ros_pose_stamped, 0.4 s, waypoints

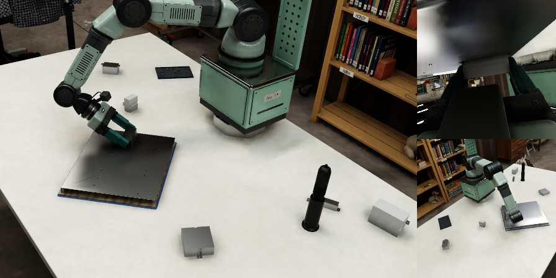R 412 -84 809, -58 57 -58, -71 -71 0, 74. Camera 1040 1033 1687, -54 -62 -57, -78 62 7
pose: {position: {x: 0.4117, y: -0.0838, z: 0.8094}, orientation: {x: -0.821, y: 0.340, z: 0.424, w: 0.173}}
gripper: {position: 0.0739}

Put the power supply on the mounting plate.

pose: {position: {x: 0.4116, y: -0.0837, z: 0.8086}, orientation: {x: -0.823, y: 0.340, z: 0.422, w: 0.173}}
gripper: {position: 0.0889}
